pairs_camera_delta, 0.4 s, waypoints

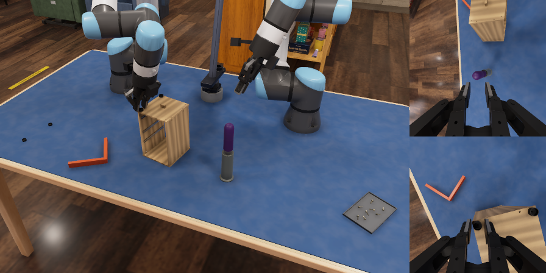R -212 -109 1199, -23 62 75, 72 -41 56, 24. L 112 -150 1071, -44 81 39, 40 -22 89, 28. Camera 845, 0 -81 -59

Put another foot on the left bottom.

R: position x=-26 y=-20 z=+1 rotation rx=-0.1 ry=+0.0 rz=+0.0 | L: position x=+0 y=+0 z=+1
